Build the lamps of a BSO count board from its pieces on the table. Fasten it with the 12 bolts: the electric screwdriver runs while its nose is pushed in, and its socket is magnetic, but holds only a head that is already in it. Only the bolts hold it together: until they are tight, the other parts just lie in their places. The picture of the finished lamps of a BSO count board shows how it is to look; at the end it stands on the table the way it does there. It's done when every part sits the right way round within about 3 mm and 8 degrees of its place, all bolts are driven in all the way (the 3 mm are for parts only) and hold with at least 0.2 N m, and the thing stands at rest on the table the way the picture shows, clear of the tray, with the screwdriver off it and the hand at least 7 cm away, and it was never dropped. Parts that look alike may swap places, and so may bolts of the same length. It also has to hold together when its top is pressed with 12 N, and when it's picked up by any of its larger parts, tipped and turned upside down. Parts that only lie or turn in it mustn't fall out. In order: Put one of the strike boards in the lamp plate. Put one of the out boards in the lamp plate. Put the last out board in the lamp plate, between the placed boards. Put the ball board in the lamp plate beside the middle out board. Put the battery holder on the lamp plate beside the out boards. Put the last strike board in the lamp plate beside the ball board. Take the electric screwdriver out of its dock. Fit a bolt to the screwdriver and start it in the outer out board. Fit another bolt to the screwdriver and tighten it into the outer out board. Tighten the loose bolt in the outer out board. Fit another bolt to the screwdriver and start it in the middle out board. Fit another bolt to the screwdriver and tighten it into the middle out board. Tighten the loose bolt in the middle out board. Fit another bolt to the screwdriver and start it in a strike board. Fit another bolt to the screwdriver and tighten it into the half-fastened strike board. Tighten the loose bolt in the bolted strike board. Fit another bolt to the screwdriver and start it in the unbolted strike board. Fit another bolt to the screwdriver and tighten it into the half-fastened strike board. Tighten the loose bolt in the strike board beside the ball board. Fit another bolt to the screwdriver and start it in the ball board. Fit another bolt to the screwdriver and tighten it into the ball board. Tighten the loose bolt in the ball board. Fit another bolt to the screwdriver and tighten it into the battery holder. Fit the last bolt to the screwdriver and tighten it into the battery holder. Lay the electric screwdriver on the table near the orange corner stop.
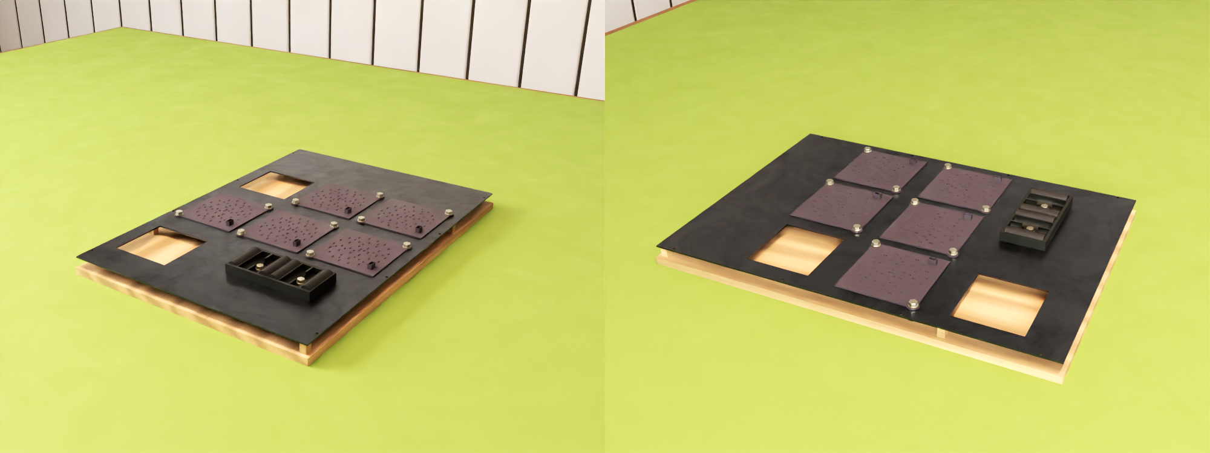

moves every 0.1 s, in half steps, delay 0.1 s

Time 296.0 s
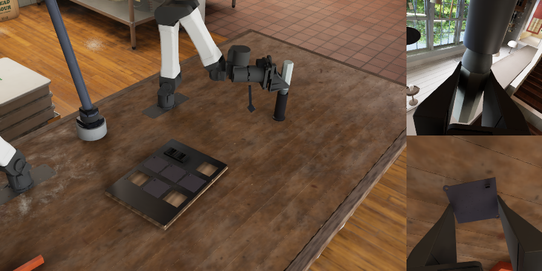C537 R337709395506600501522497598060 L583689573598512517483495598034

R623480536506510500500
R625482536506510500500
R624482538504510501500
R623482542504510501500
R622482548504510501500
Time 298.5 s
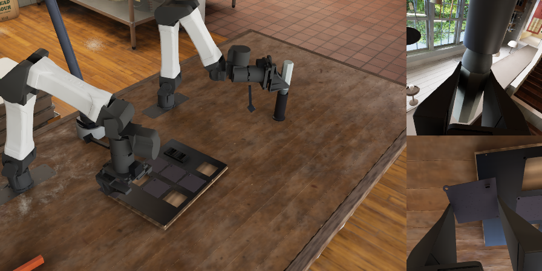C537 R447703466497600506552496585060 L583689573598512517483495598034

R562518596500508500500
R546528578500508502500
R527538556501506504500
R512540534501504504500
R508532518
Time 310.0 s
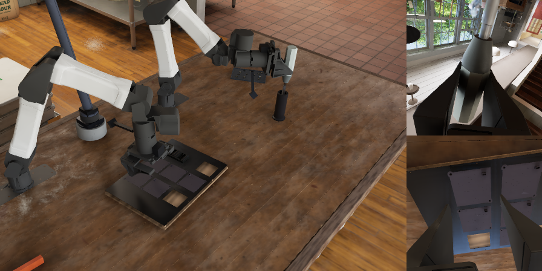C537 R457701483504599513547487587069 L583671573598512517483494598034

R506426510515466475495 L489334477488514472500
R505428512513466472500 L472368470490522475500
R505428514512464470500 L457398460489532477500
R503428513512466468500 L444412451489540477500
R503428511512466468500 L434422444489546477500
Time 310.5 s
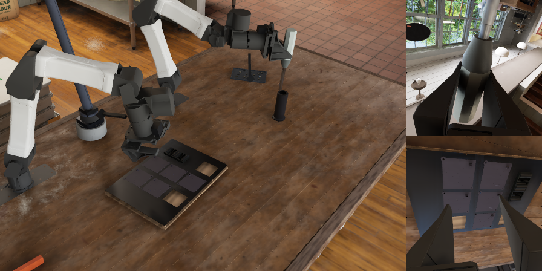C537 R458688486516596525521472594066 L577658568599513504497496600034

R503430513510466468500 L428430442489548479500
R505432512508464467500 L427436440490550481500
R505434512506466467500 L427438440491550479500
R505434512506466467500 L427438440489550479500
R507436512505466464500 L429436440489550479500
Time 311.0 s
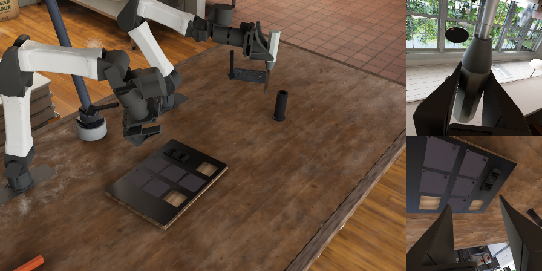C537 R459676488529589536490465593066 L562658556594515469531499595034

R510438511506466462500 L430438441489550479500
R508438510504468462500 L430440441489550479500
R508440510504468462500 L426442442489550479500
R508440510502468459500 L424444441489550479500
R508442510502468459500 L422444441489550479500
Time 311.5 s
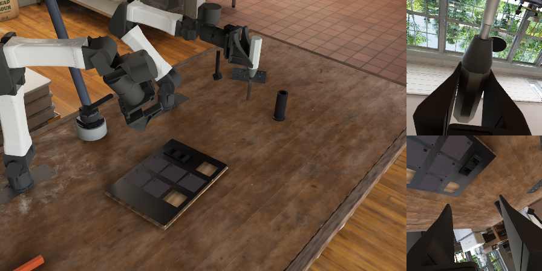C537 R460666491538579547460468586066 L546659545577515438562503578034

R507444512500468459500 L422446441487550478500
R505448512500470461500 L422446441487550478500
R503452511500470461500 L424446441486550476500
R501456511499472463500 L426446442486550476500
R499460510499474465500 L428458442487550478500
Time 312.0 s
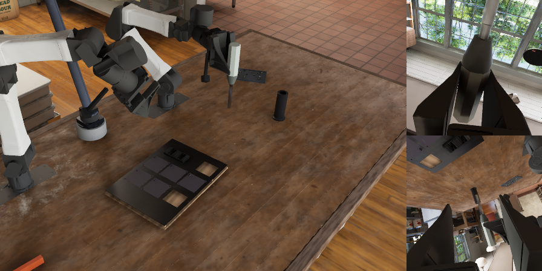C537 R461656493546567558433483573066 L527659532547513413587506548034

R500466508500476469500 L428466442487550480500
R500474506500482477500 L426470442487550480500
R501482504500488484500 L424470443487550480500
L424470443484548481500
R500490500500496492500 L426472444484548483500
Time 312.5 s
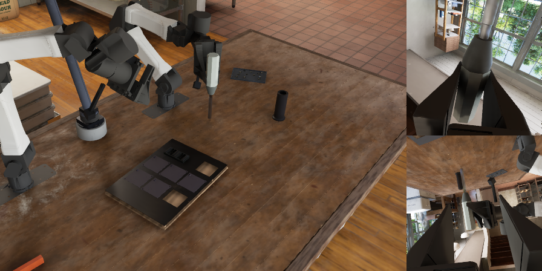C537 R461652495548561563424494564066 L512663523517512402598508518034

L426474442484550483500
L426476444483550485500
R500494500 L426482444483548485500
L426484444483548485500
L428476442479548484500
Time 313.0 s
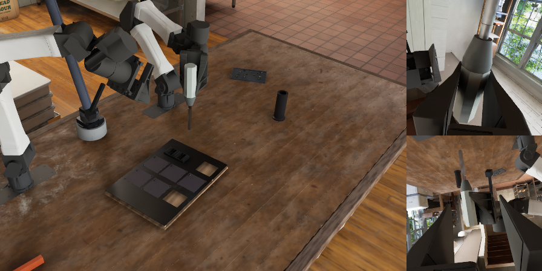C537 R461652495548561563423495564066 L493667511478510403597510479034

L428470442477548484500
L428474442477548486500
L428478442478548488500
L434476444478546488500
L443470448476540488500
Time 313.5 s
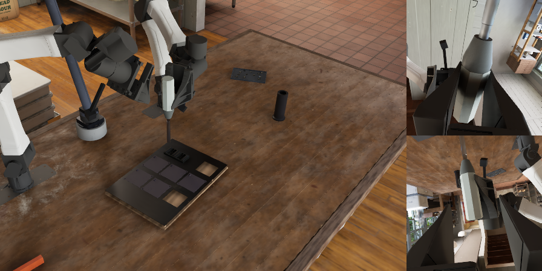C537 R461652495548561563423495564066 L477672502446507416584512447034

L455464458476532488500
L472462466476522488500
L486460476
hold
L500454484
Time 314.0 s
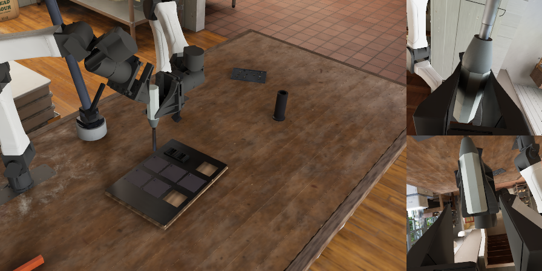C537 R461652495548561563423495564066 L470673498435506424576512436034

hold
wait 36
R500496500
R505504505500500500500
R512516511499500504500
R518528517
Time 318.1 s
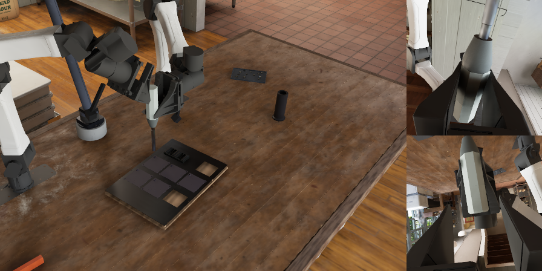C537 R461652495548561563423495564066 L470673498435506424576511436034

R525538525497502503500
R528542528
R530542528
R527538525
R521532524499500504500
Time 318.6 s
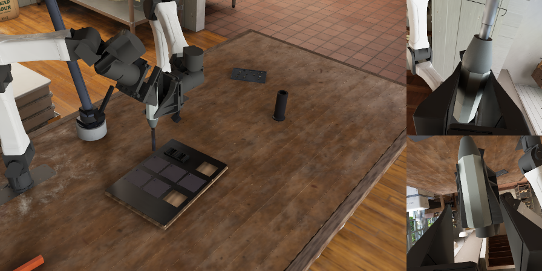C537 R467658501548562562423495564066 L470673498435506424576511436034

R517528521
R514526516
R512524511
hold
R507514504
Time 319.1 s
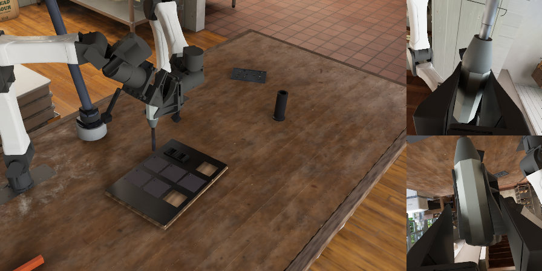C537 R469661504548562562423495564066 L470673498435506424576511436034

hold
R503512503500502502460
R503510503500502502460
R502510500500502502460
R502508500500502502460
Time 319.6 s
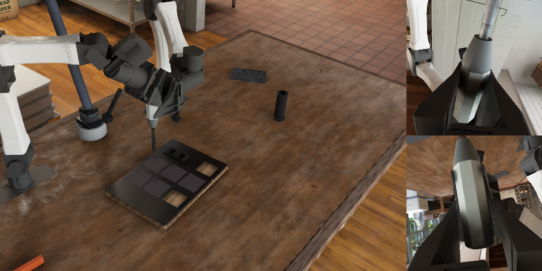C537 R469660504548561563423495564034 L470674498435507424576512436034

R500516500497502505466
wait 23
R502510500499500504500 L503454486478502490528
R507488504501498494500 L502474490487502495500
R515466508503498486500 L501492496496500499500
R516460508504498483500 L498500500502500500500
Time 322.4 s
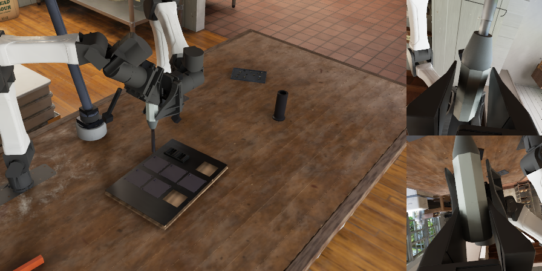C537 R469660504548561563423495564034 L470673497435506424576511436062

L498498500
L501498502
L505496505
R516458508 L511498515500500500500
L518498525501500502500
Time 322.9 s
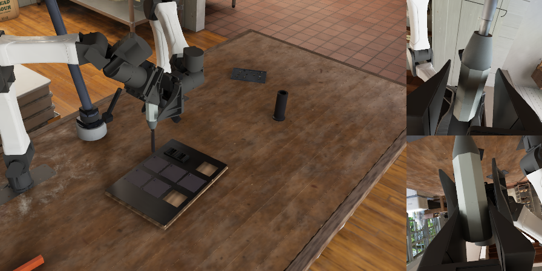C537 R469660505548561563423495564034 L471674498435507424576512436062

L527496538
R519458507504498484500 L532498545500500502500
R517456506 L533498550500500502500
L531500549499500504500
R516456508 L525498541
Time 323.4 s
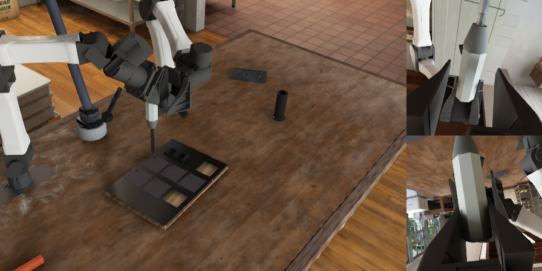C537 R469660505548562563423494564034 L478673506436506424576513436062

L517500531
R519458507 L507502520
hold
hold
hold
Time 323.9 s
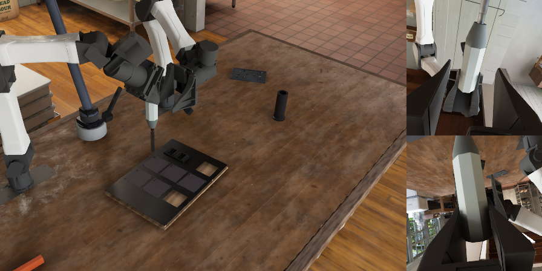C537 R469660505548562563423494564034 L480673509435505424576513436062

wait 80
L500502506500500500460
L506504508502496500460
L516506510506488501460
L527508517509480504478
L539508526515472508500
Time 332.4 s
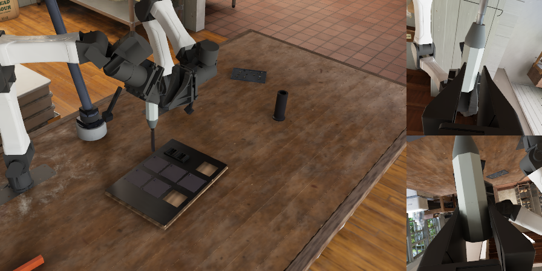C537 R469660505548562563423494564034 L482673510438506422578515440012

L548510537517466513500
L555510543521462514500
L561504544519460513500
L563498543519460513500
L568494540518460511500
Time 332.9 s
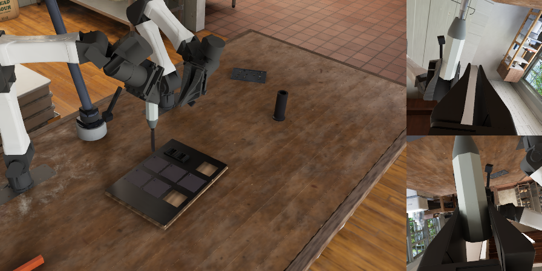C537 R469660505548562563423494564034 L494675518462514409589531467012

L566496540518462511500
L563504543519462515500
L561506544518462517500
L560508548518460517500
L559508552519462515500
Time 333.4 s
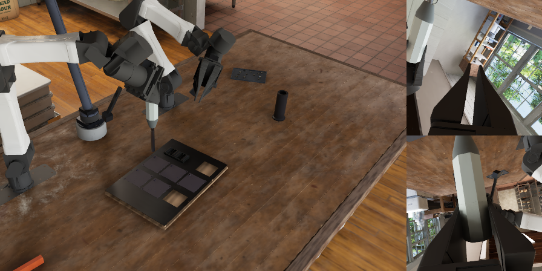C537 R469660505548562563423494564034 L505676526484523404590544496012

L560510557519462513500
L561512561519462513500
L560516565519460515500
L555516568518460517500
L555516568518462517500
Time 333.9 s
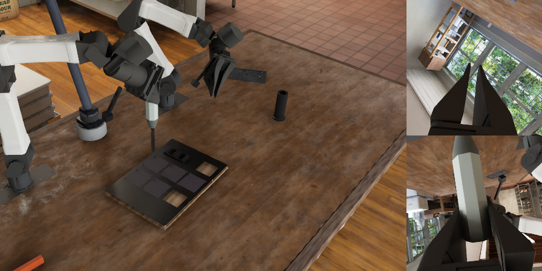C537 R469660505548562563423494564034 L517679538508535407580553527012

L555514568518462517500
L555514566518462519500
L555514566518462519500
L557514566517462521500
L559514569517462523500
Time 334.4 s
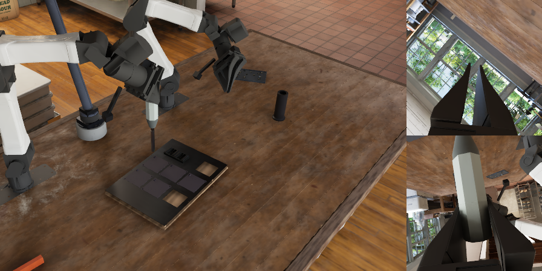C537 R469660505548562563423494564034 L528682552526549417561559554012

L556516572517462523500
L551518575517462523500
L548520578517460523500
L545520582516460525500
L544518586516460525500
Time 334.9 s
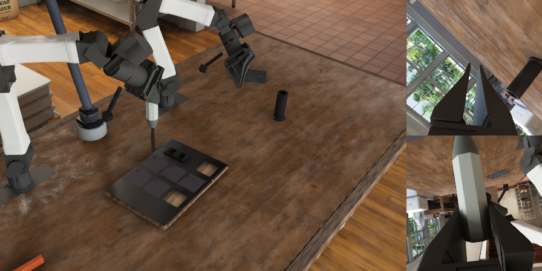C537 R469660505548562563423494564034 L537686566537563432533559574012

L541520589516462525500
L540520593516462525500
L540522595516460527500
L538520594516460527500
L536520592514460526500
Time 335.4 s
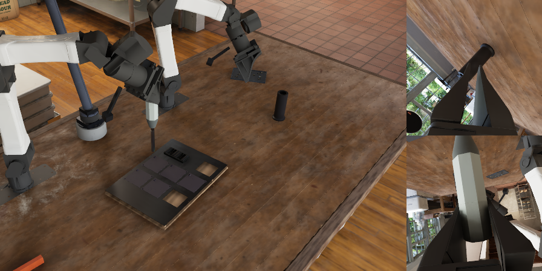C537 R469660505548562563423494564034 L545690585540577451501553585012

L534520591514460526500
L532522593514460526500
L530522594514462526500
L525524595513462528500
L518526598513462530500
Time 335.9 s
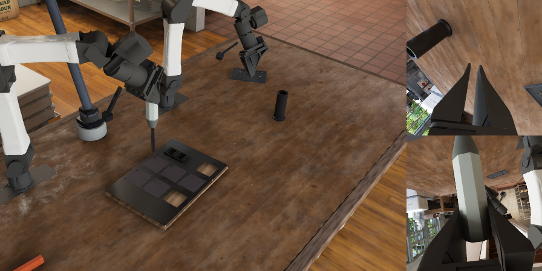C537 R469660505548561563423494564034 L551695603535589469468542585012

L510528598511462532500
L504528598511462532500
L501530599511464532500
L501532599511464532500
L502534598511464532500
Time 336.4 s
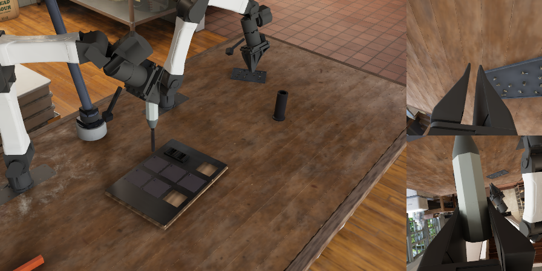C537 R469660505548561563423494564034 L553700623520597483440525576012

L500534597510464534500
L501534595510466534500
L500534589509468531500
L501536579509470529500
L500538558506474524500
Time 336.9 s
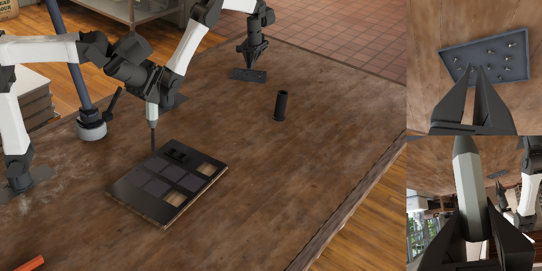C537 R469660505548561563423494564034 L553707644499600493419503558012

L499540537505480520500
L499536520505486514500
L501530513504492509500
L502520509
hold
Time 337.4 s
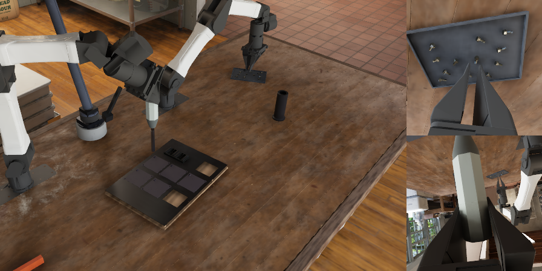C537 R469660505548561563423494564034 L553712648490599496414494551012

hold
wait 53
L500508502500496502500
L498510501
L497516503500494502500
L497520505500492502500
